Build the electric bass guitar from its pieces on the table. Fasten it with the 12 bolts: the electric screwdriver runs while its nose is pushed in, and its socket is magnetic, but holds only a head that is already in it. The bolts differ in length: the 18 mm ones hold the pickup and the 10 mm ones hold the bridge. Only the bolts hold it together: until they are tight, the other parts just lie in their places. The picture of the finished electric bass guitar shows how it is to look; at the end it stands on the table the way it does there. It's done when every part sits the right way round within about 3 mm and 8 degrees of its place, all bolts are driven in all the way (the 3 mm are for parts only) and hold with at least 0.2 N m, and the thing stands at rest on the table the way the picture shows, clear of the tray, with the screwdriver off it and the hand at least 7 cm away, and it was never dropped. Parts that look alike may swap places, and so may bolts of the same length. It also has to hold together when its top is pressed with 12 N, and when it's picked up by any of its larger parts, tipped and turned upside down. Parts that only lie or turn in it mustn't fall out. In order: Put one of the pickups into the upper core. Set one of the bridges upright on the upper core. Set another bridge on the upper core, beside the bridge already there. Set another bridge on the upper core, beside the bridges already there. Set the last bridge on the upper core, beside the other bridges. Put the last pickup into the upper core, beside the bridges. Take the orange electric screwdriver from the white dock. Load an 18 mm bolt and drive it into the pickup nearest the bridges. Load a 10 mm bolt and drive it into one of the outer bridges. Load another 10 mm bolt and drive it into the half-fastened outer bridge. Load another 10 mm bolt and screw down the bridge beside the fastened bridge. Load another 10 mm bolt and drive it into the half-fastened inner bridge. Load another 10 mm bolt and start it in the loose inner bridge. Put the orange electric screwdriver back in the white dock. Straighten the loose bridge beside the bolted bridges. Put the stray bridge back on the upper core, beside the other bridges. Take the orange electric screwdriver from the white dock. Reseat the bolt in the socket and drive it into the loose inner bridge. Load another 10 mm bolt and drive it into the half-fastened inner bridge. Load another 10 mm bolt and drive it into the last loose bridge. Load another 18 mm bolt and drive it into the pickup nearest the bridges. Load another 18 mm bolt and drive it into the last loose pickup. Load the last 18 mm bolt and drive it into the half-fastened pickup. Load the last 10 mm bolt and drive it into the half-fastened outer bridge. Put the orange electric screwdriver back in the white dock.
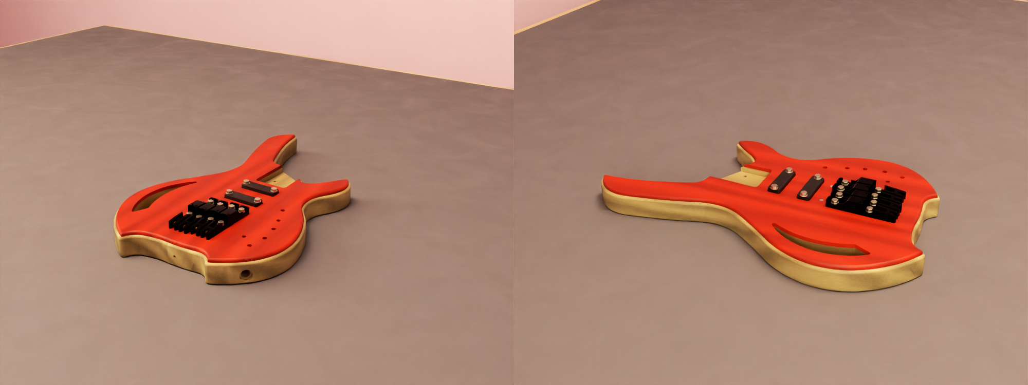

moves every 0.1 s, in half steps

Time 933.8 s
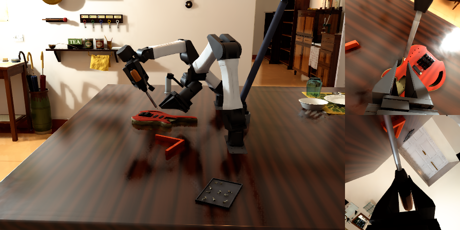C517 R470584618518521404588454507029 L490611626430568478467496594024

R449450545487554564500
R450452548489558565500
R456456550488560567500
R460454548489560568500
R464454548489558568500
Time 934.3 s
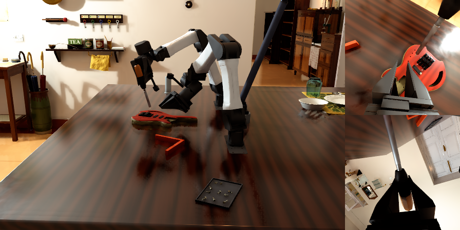C517 R468583628483521404595480478029 L490611626430568478467496594024

R467452548489556565500
R475460543491550559500
R481468538490540549500
R484480530492528536500
R484492523495518525500
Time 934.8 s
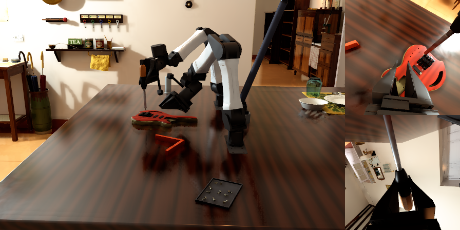C517 R468585636455514412589500454029 L490611626430568478467496594024

R484492516495510518500
R486490510
R488484506
R488480504
hold
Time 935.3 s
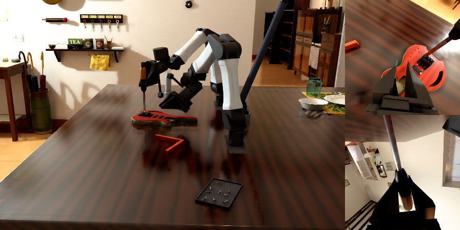C517 R467588639451513414587502451029 L490611626430568478467496594024

hold
hold
R492478497
hold
hold
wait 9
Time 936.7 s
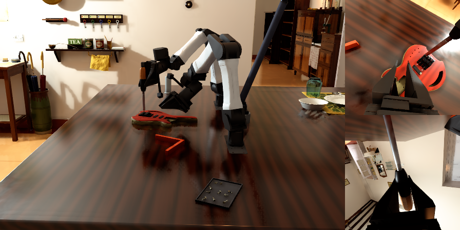C517 R467588639450512414587503450029 L490611626430568478467496594024

hold
hold
hold
hold
hold
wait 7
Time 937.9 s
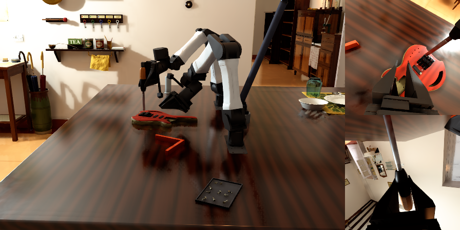C517 R467588639450512414587503450029 L490611626430568478467496594024

hold
hold
hold
hold
hold
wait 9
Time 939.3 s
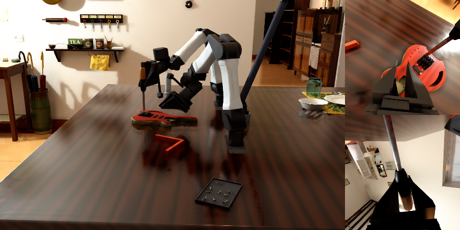C517 R467588639450512414587503450029 L490611626430568478467496594024

hold
hold
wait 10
R493478495
R495478494497498515500
R497480491496496517500
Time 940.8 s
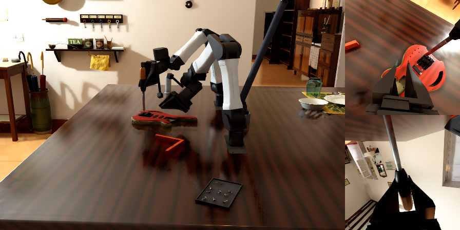C517 R467588639451512414587503451029 L490611626430568478467496594024

R497486491
R497490493496496517500
R494490498
R492488502
hold
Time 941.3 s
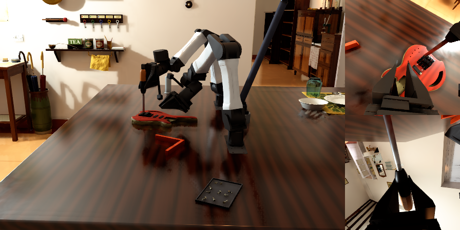C517 R467591639451512414587505451029 L490611626430568478467496594024

R494480498
hold
hold
hold
hold
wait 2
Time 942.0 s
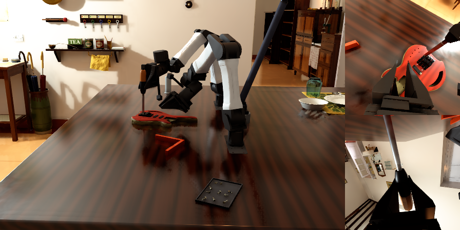C517 R466591639451511413587505452029 L490611626430568478467496594024

hold
hold
hold
hold
hold
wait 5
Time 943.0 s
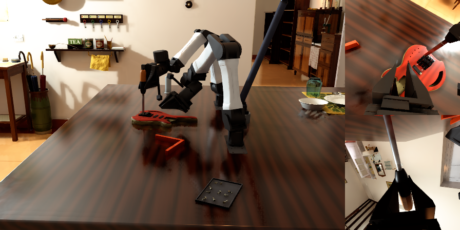C517 R466591639451511413587505452029 L490611626430568478467496594024

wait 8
R495478497
hold
hold
hold
hold
hold
hold
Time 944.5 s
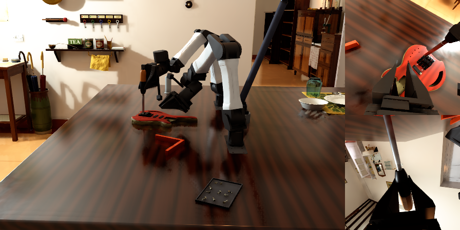C517 R466591639451511413587505452029 L490611626430568478467496594024

hold
hold
hold
hold
hold
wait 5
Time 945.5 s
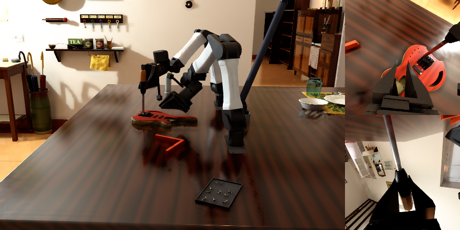C517 R466591639451511413587505452029 L490611626430568478467496594024

hold
hold
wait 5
R495478497
R495480497
R494482498
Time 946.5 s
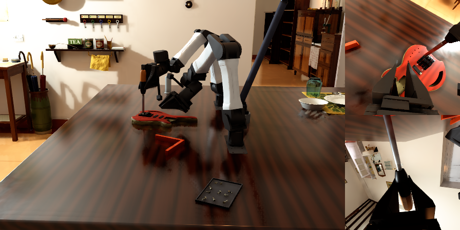C517 R466591639451511413587505452029 L490611626430568478467496594024

R494484498
R494486498
R494486498
R494484498
R494484498
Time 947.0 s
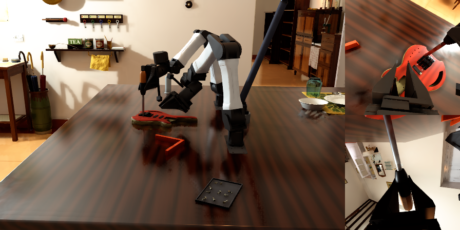C517 R466593640451512413587505452029 L490611626430568478467496594024

R495486497
R495488497
R495488494
R496486492
hold
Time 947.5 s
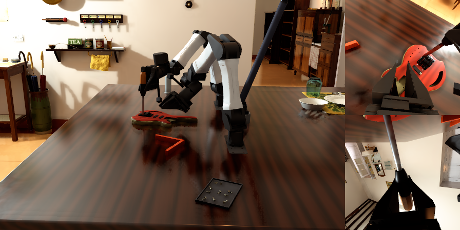C517 R466594639452511413588506452029 L490611626430568478467496594024

hold
hold
hold
hold
hold
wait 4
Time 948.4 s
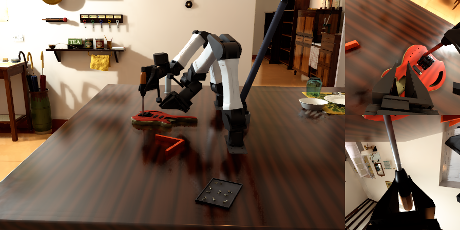C517 R467594639452510413588506453029 L490611626430568478467496594024

hold
hold
hold
hold
hold
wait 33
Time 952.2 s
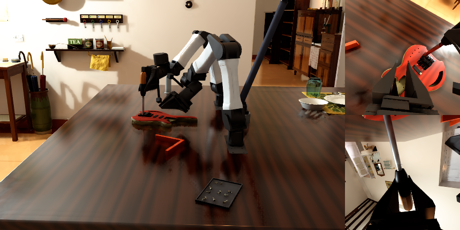C517 R467594639452510413588506453029 L490611626430568478467496594024

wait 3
R496484499
R497480501
R497474501
R497468501
R498462499
R498458496
R497456493
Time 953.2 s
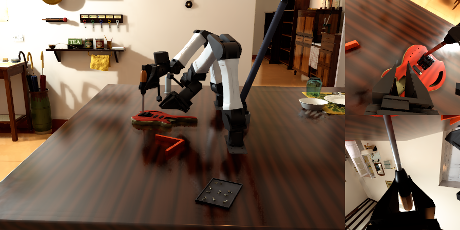C517 R467591639452509413588506452029 L490611626430568478467496594024

R500460490
R501466488
R501470491
R498478496
R493484503
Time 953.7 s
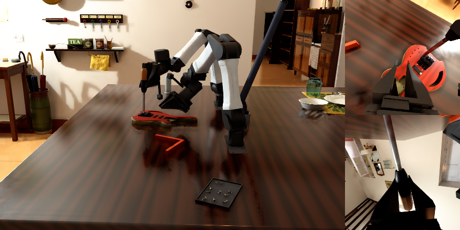C517 R468589638452510413588506453029 L490611626430568478467496594024

R489488505
R489488505
R491490503
R491490503
hold
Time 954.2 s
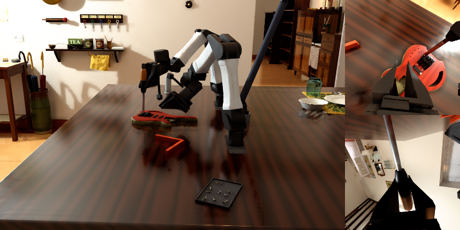C517 R467590639451511413587506452029 L490611626430568478467496594024

hold
R496482499
hold
hold
hold
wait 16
